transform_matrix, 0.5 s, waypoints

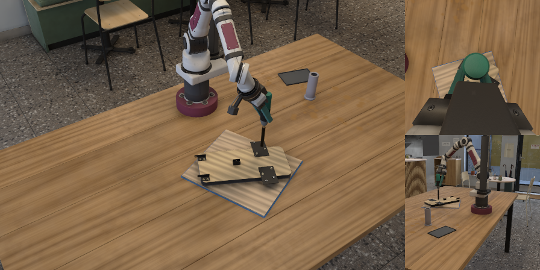R 390 14 190, -1 50 -86, 100 3 1, 30. Camera 1183 -754 1045, -63 42 -65, 55 83 0
matrix: -0.032 0.999 -0.011 0.390 0.864 0.033 0.502 0.014 0.502 0.006 -0.865 0.190; gripper: 0.030

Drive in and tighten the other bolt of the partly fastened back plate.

matrix: -0.032 0.999 -0.013 0.392 0.865 0.034 0.501 -0.005 0.501 0.005 -0.865 0.186; gripper: 0.000
